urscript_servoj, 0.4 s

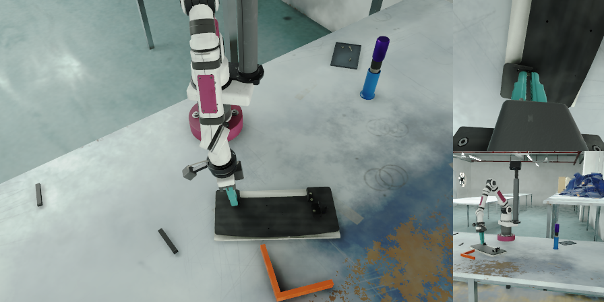R joints -17 32 127 12 26 -115, 291 118 35, -4 11 -99, 95 30 -1, 6. Camera 812 264 857, -63 -18 -76, -21 98 -6
servoj([-0.2913, 0.5662, 2.2098, 0.2022, 0.4558, -2.0032])
rq_move(235)

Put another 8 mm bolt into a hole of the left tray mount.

servoj([-0.2915, 0.5875, 2.2087, 0.2241, 0.4334, -2.0147])
rq_move(255)
